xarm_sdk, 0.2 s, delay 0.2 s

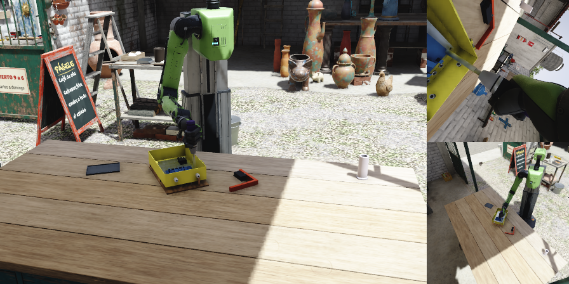R 611 -330 954, 76 -64 -11, 64 76 -6, 0, tips 37 65 102, 19 35 73, 5 34 72, -9 30 67. Base. Camera 2179 -751 1590, -88 30 -37, 33 94 -3
arm.set_servo_cartesian([610.6, -330.3, 953.6, -150.6, 82.7, 169.1])
arm.set_gripper_position(0)
arm.move_thumb(36.8, 64.9, 102.3)
arm.move_index(19.5, 34.7, 72.6)
arm.move_middle(5.4, 33.7, 71.6)
arm.move_ring(-8.8, 29.7, 66.8)
base.move(0.0, 0.0, 0.0)

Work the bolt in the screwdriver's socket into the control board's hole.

arm.set_servo_cartesian([607.5, -333.3, 951.9, -155.1, 84.1, 165.4])
arm.move_thumb(34.5, 74.2, 95.8)
arm.move_index(21.6, 44.6, 54.1)
arm.move_middle(5.5, 44.6, 55.4)
arm.move_ring(-10.0, 42.6, 51.8)
